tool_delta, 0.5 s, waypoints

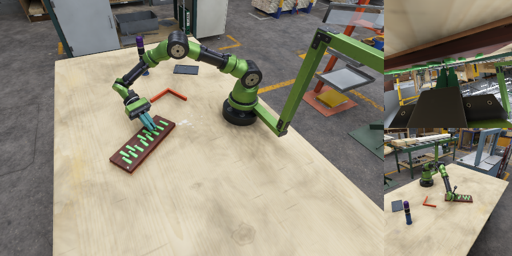R -159 614 599, 62 47 -63, 72 0 70, 6. Camera 1430, 1 72 70, 100 -1 0

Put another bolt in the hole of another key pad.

R503500498500484500494
